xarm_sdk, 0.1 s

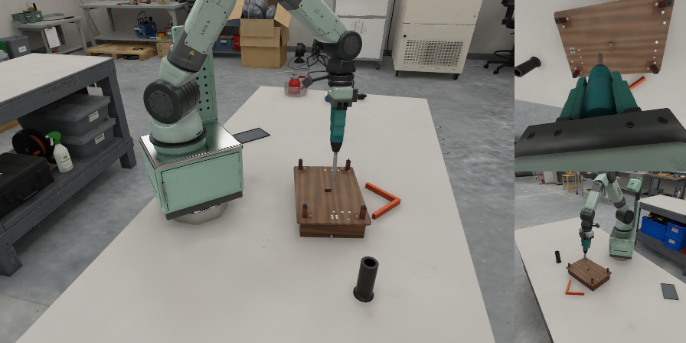R 220 365 282, 12 -6 -99, -88 46 -14, 36. Camera 920 -245 697, -76 39 -52, 46 89 -2
arm.set_servo_cartesian([220.4, 364.9, 281.7, -172.2, 0.4, -117.6])
arm.set_gripper_position(330)

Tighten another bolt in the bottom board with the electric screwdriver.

arm.set_servo_cartesian([169.0, 376.9, 285.7, -174.7, 0.5, -117.7])
arm.set_gripper_position(0)
